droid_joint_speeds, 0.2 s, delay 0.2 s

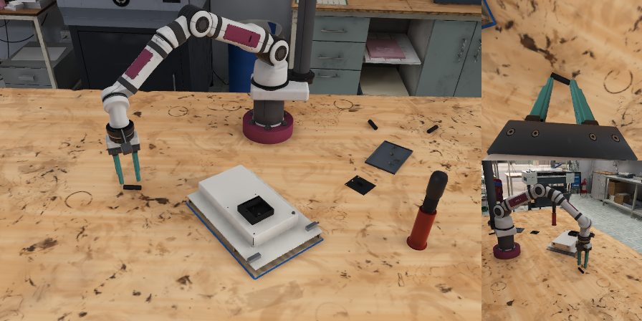R joints 50 56 70 -17 62 95, 330 -386 45, 0 0 -100, 32 -95 0, 34. Camera 1276 -46 815, -80 -3 -60, -4 100 0

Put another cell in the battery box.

[-0.10, 0.12, -0.22, -0.31, 0.30, 0.44, 0.29]
